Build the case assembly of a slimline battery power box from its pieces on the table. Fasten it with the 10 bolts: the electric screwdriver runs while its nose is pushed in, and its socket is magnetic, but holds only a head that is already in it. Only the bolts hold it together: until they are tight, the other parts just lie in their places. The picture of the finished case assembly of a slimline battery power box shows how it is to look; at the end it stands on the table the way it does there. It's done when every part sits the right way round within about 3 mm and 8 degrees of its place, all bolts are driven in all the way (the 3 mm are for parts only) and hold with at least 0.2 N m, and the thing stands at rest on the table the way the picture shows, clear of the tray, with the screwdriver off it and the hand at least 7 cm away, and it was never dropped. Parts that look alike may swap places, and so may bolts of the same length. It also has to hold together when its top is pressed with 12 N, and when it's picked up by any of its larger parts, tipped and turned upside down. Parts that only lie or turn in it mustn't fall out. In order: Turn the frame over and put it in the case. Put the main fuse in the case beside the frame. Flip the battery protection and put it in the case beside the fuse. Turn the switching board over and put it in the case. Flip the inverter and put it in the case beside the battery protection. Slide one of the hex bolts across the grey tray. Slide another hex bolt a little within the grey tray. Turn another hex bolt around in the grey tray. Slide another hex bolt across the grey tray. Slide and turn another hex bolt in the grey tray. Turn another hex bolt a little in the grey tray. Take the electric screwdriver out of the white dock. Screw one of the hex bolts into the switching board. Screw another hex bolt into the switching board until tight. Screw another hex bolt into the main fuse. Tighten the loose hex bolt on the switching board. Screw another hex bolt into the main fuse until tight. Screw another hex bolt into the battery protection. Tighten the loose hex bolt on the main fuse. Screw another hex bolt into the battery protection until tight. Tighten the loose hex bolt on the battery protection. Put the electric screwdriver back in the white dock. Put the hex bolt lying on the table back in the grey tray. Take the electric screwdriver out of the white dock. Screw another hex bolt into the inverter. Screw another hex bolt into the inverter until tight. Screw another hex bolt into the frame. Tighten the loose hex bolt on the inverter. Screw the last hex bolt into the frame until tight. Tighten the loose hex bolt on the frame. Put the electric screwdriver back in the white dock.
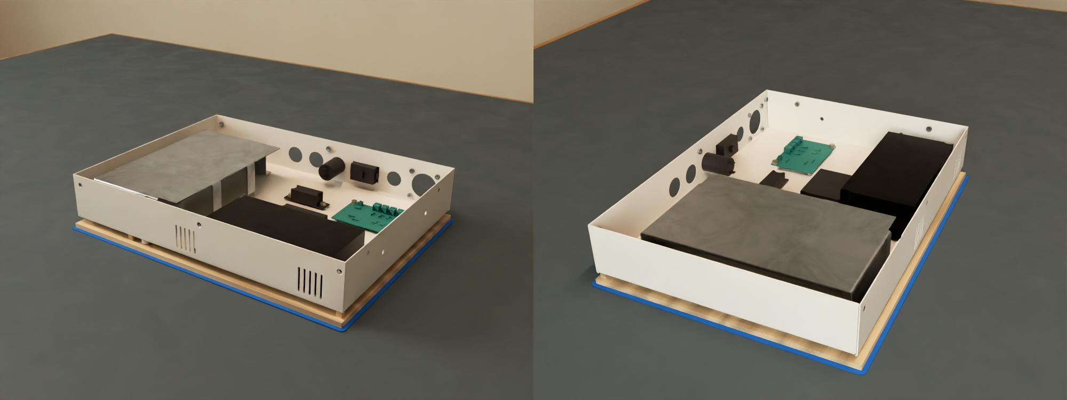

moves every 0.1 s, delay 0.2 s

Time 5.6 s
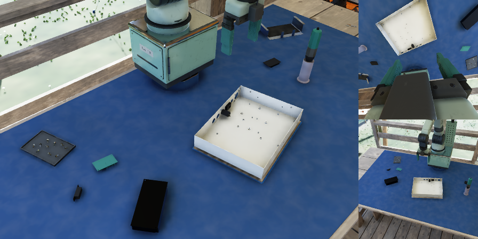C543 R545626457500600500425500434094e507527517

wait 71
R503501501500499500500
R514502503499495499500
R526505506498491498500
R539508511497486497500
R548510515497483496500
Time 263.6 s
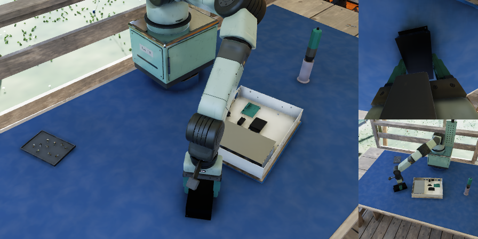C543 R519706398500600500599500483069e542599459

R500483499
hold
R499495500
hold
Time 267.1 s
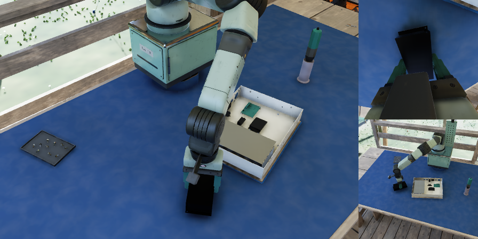C543 R519701398500600500599500483069e543595460

R517462507499505500500
R525458512500506500500
R534465518500507500500
R541477524500507500500
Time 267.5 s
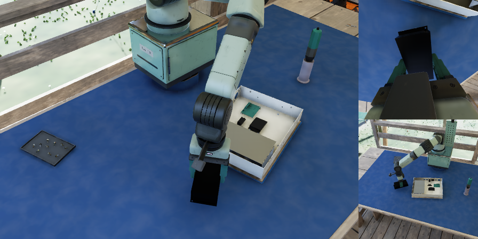C543 R526687401500600500597500477069e548586467

R545489527501506500500
R545495529501506500500
R544498533500506500500
R543497536500506500500
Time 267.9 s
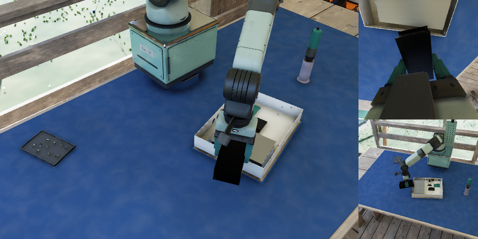C543 R544682412500600500594500467069e558580480

R543497539500506500500
R541496540501506500500
R538497541501506500500
R536497542500506500500e517496540
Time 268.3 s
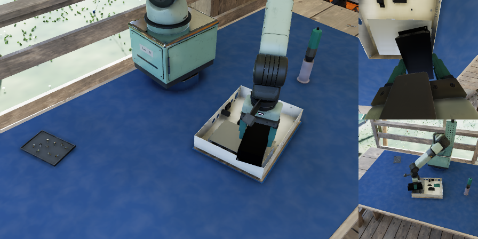C543 R562682428500600500591500459069e568577496

R534497545500506500500
R532497547500506500500
R528500546500506500500
R525506544500506500500
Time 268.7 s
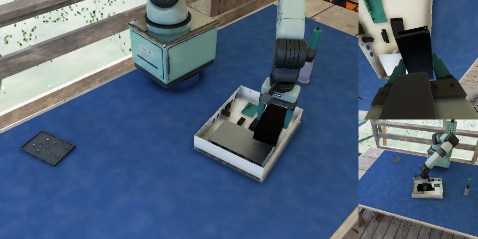C543 R577681447500600500587500450069e574575513

R519516532500505500500
R512525519501505500500
R505525507
R502519503
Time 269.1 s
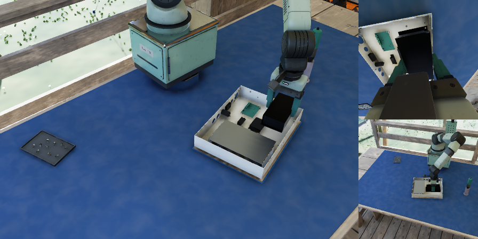C543 R585689461500600500582500443069e578578523

R500510501
hold
hold
hold
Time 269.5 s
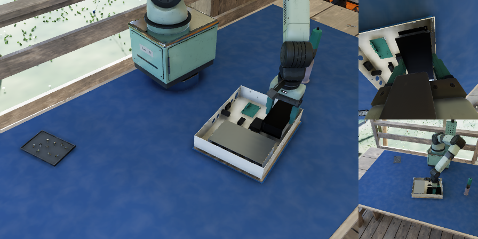C543 R586695462500600501582500443069e579582522

hold
hold
R500498500
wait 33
R500499500500501500500
R500501500
R500504500
R500507500
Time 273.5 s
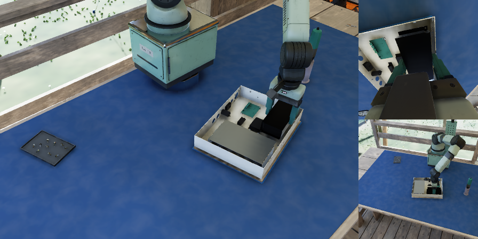C543 R586695462500600501582500442069e579582522

R499508500
R499507500
R500506499
R502505499
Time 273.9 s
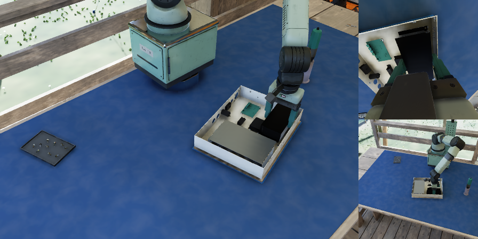C543 R585699462500600501582500442069e580585521

R502503499
R500501500
hold
R500498500
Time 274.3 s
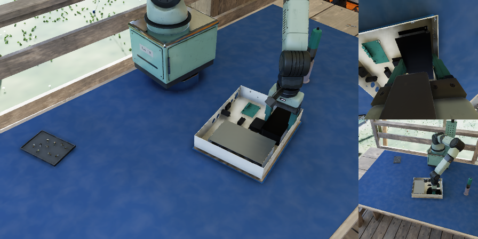C543 R586702461500600501582500442069e580587520

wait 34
R500501500500500500514
R500500500500500500503
R500500500499500498500
R502498499496500494500
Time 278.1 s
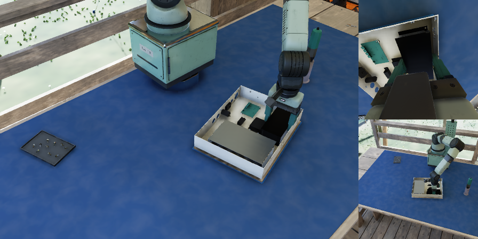C543 R585702462500600501582500442075e580586520

R503496498493500490500
R501495500492500489500e492480497
R500495500493500491500
hold
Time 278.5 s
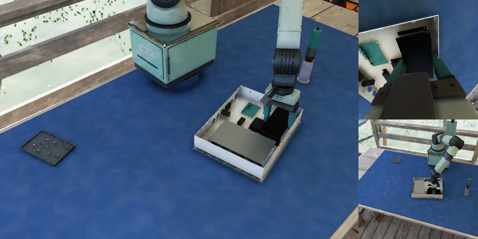C543 R586701461512599492581486443071e578580519

hold
hold
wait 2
R500500500500500500490
hold
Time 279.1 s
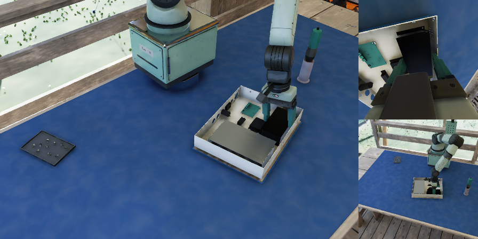C543 R586700461516598489580481443072e577578518

hold
hold
hold
hold
hold
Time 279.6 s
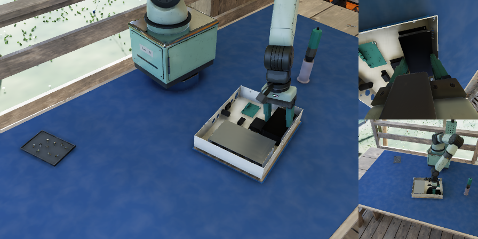C543 R586700461515598489580481443062e577578518

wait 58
R500500500500500499505
hold
hold
hold
R500495500
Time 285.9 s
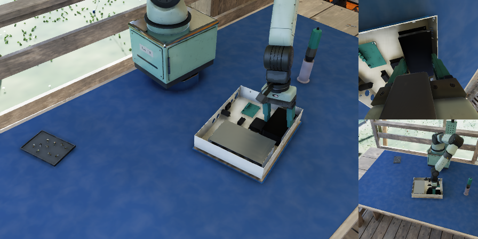C543 R586700461516598489580481443067e577578518

R500485500
R496475496
R487471486501500501500
R477475476501500502500
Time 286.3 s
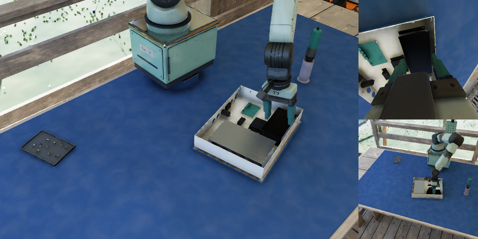C543 R585694461516598489580480443067e575574519

R469485469501499502500
R463494465e491501470
R458499464501499501500
R457500465501499501460
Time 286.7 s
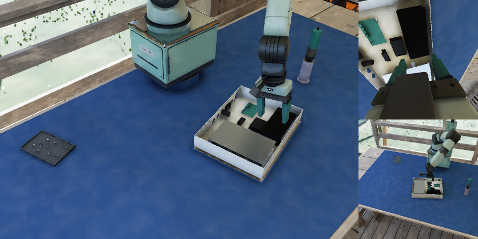C543 R573687449514599491581483444067e570570510

R455500466501499501460
R454500468500499501460
R453501471500500502460e486507468
R453501476501500502473
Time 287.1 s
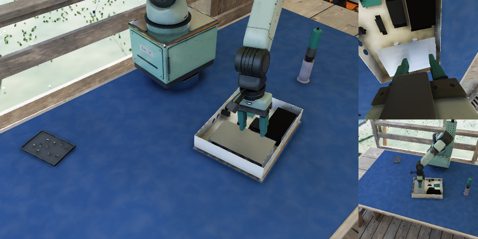C543 R554687434513599492582485445040e564572495

R451501478501499501500
R449500479
R448500481500499501500e479507472
R447499484501499502500
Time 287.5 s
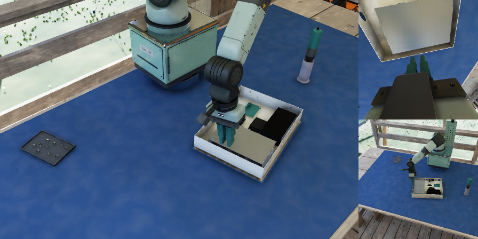C543 R533687424512599493583487445013e556574481

R447500486
R446500489
R447501493500499501500
R446500496501499502500
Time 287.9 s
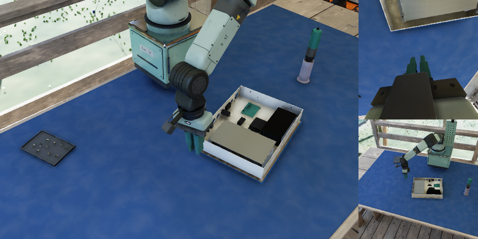C543 R510687418510599494583488446013e545577470

R446499500
R444498502501500502500
R446499503
R445500505500499501500e469507483
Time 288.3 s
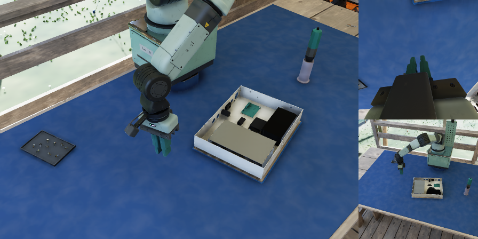C543 R487687418508600496584491447013e532578461

R446501508500499501500
R445501510501499502500
R445501513
R447501516501499502500
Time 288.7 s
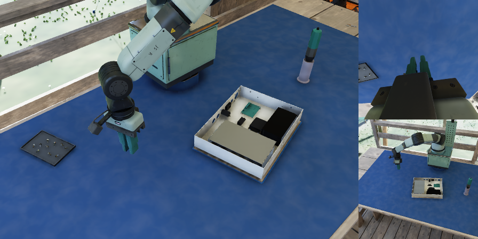C543 R464687421506600496585493448013e518581455

R449500519
R450500522
R452500523501499501500
R453500524501499502500
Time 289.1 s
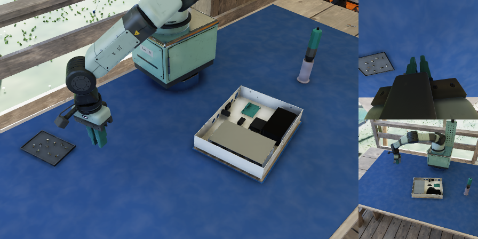C543 R442687429505600497586495449013e503582451

R454500527e468505498
R455501530501500501500
R457502531501499502500
R459506532
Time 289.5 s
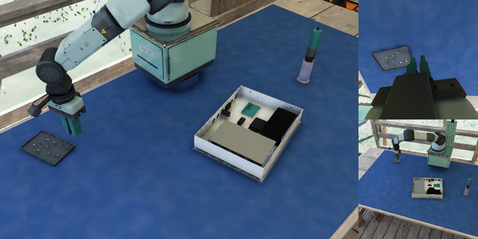C543 R422688440503600499586497449013e488584450

R465513528500499501500
R473519521501499501500
R481522515
R490519508500500501500
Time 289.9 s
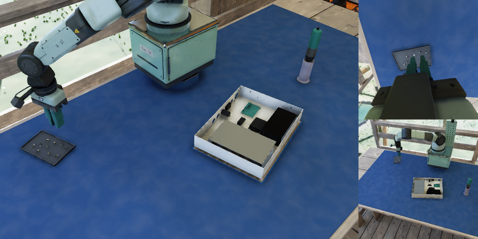C543 R407693452501600500587499451013e474588451

R496511503
hold
hold
hold
